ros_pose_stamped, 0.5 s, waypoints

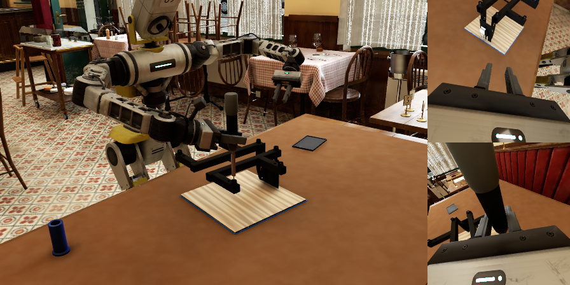R 666 -175 292, 46 85 -26, 88 -48 0, 29. L 396 343 239, 21 -74 -64, -96 -28 0, 30. Base. Camera 1386 -926 690, -69 63 -37, 69 73 -4
right_pose: {position: {x: 0.6657, y: -0.1747, z: 0.2919}, orientation: {x: -0.682, y: -0.408, z: -0.522, w: 0.310}}
right_gripper: {position: 0.0290}
left_pose: {position: {x: 0.3961, y: 0.3434, z: 0.2391}, orientation: {x: 0.725, y: -0.545, z: 0.336, w: 0.255}}
left_gripper: {position: 0.0296}
base: {forward: 0.0000, left: 0.0000, turn_left: 0.000}

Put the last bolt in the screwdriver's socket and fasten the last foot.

right_pose: {position: {x: 0.6652, y: -0.1741, z: 0.2890}, orientation: {x: -0.682, y: -0.408, z: -0.522, w: 0.311}}
right_gripper: {position: 0.0000}
left_pose: {position: {x: 0.3944, y: 0.3469, z: 0.2393}, orientation: {x: 0.726, y: -0.542, z: 0.337, w: 0.254}}
base: {forward: -0.0001, left: 0.0000, turn_left: 0.000}
